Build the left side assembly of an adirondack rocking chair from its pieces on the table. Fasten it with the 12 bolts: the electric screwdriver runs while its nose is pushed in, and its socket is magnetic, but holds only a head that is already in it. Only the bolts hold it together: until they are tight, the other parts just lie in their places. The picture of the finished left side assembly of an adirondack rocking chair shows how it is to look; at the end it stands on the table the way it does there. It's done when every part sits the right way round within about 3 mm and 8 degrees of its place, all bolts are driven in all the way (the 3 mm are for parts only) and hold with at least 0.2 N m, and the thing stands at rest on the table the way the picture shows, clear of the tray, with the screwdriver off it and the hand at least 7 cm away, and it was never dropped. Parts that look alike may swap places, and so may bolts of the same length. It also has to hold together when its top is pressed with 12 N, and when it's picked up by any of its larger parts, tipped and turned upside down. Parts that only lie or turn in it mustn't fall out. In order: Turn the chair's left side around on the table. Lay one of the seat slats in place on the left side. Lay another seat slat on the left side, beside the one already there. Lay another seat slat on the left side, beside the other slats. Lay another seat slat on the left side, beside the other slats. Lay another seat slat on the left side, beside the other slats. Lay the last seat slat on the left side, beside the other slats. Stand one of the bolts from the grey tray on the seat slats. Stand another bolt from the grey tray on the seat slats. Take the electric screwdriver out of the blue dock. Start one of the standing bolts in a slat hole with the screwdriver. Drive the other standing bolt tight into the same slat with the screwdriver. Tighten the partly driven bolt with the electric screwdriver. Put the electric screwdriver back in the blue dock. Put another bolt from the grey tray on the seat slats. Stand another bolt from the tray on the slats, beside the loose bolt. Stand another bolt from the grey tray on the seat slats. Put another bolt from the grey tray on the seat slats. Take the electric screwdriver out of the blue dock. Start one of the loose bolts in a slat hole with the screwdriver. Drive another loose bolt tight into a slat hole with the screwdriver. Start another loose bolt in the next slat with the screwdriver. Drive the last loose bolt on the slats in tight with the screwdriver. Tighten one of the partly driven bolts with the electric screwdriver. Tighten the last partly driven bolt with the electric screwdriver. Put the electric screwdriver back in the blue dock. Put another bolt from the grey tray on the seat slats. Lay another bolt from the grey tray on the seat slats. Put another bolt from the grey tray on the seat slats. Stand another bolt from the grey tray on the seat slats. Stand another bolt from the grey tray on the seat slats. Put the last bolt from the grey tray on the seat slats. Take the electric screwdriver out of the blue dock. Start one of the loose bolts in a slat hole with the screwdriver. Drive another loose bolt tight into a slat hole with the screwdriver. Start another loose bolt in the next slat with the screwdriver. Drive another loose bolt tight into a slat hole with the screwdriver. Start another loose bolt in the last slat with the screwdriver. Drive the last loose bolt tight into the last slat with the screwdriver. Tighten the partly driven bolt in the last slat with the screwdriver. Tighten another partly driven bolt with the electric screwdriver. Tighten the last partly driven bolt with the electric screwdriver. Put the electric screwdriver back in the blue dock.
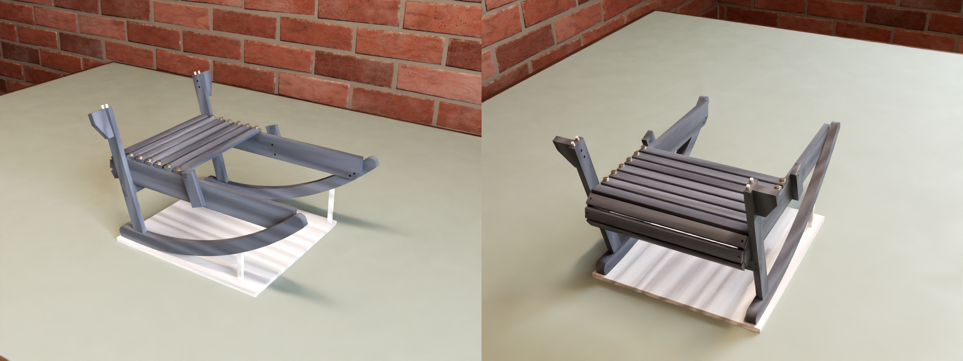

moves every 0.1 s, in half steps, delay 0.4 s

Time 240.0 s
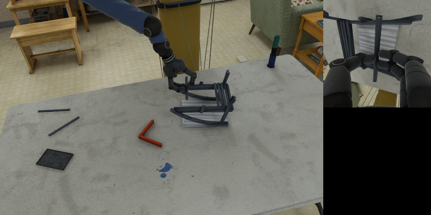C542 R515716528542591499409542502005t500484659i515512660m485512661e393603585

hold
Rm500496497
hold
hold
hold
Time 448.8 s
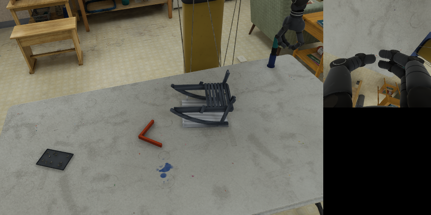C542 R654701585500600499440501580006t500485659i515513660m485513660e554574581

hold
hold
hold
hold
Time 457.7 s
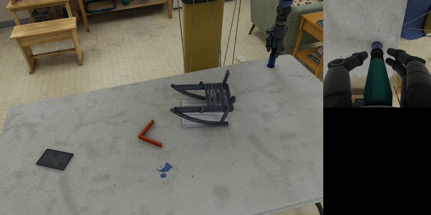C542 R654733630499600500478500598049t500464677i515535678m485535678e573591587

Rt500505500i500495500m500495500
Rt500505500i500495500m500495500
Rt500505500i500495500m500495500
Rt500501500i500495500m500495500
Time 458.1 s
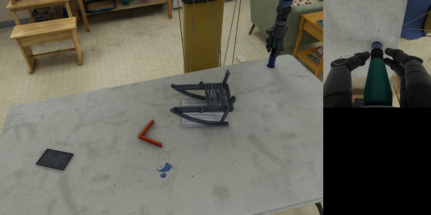C542 R654733630499600500478500598037t500470677i515529678m485529678e573591587

Rt500499500i500495500m500495500
Ri500495500m500495500
Ri500495500m500499500
Ri500495500m500501500
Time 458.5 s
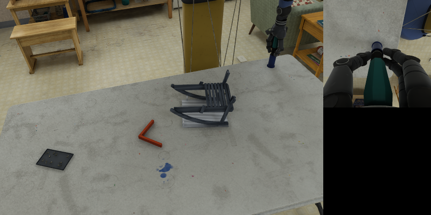C542 R654733630500600500478500598026t500475677i515523678m485523678e573591587

Rt500502500i500499500m500499500
Rt500510497i500495498m500493498
Rt500518493i500488495m500486495
Rt500524490i500482492m500482493
hold
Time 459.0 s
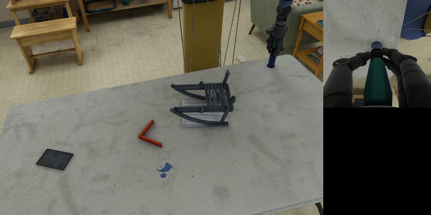C542 R654733630499600500478500598024t500473677i515518679m485521678e573591587

Rm500482493
hold
R500496503
R500494503
R501486501
R500476503
R500462503
R501448501
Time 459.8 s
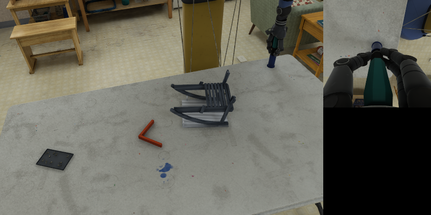C542 R654733630500600500478500598019t500476676i515516677m485518678e573591587

R501436499e491456497
R499430499
R494426497
R487428493
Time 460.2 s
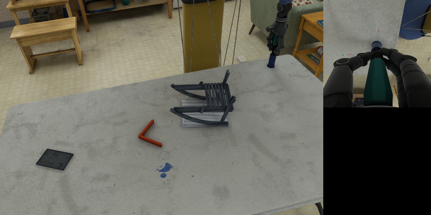C542 R654727630500600500478500598019t500476676i515516677m485518678e572588587

R483434489e473452494
R481448485
R483462486
R487474490
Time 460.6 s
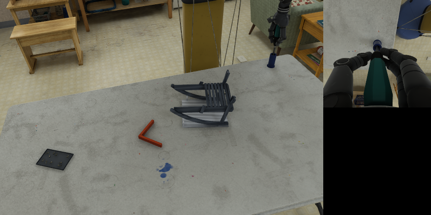C542 R653712629500600500478500598019t500476676i515516677m485518678e569578586

R494486495
R499494499
hold
hold
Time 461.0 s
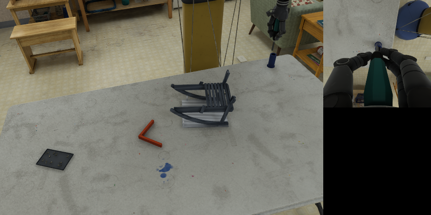C542 R649703626500600500478500598019t500476676i515516677m485518678e563569585

R502496504
hold
hold
hold
hold
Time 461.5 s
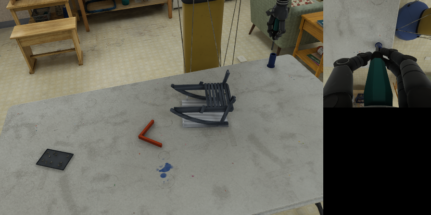C542 R649702626500600500478500598019t500476676i515516677m485518678e562568584

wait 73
R499496499
R491496492
R481494479
R471492467500502500500
R459490450500504500500
R447490439500506500500e432488482
R440490430500506500500
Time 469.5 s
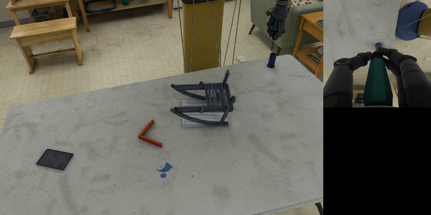C542 R648702625499600500478500598019t500476676i515516677m485518678e561568584

R437490427499506501500
R437492424499506501500
R438492422500506500500e419490490
R436490420500506500500
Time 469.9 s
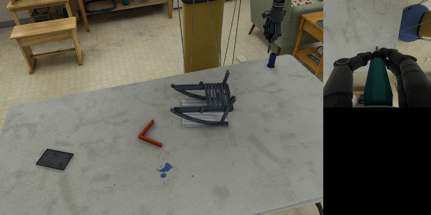C542 R639701614500600500481500598019t500476676i515516677m485518678e549566581

R436488423499504501500
R434486424499506501500
R431490424499506501500e425492498
R431488424497506500500
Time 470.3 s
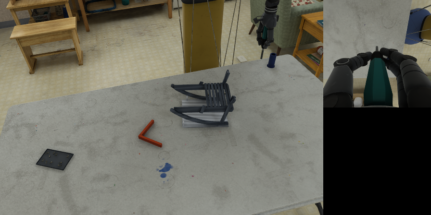C542 R624700597500600500485500599019t500476676i515516677m485518678e531564578

R436486423497506500500m500482493e432490505
R436486423500506500500
R434488424500506500500
R433490423499506501500e446496504
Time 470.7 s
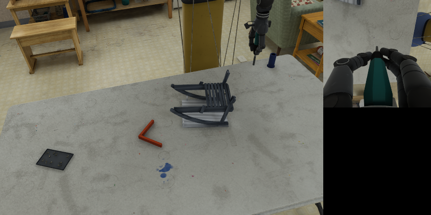C542 R609698580499600500489500599019t500476676i515516677m485518678e514562577

R436492423499506501500
R436488423499506501500
R434488427499504501500e458498507
R434486427497506500500
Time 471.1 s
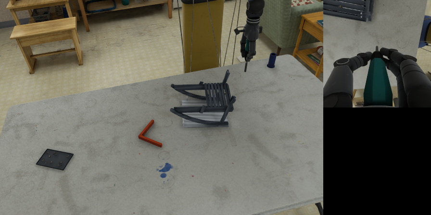C542 R594696563500600500494500600018t500476676i515516677m485518678e499560579

R439488431497506500500
R446490438499504501500e479502505
R459490447499504501500
R472492463
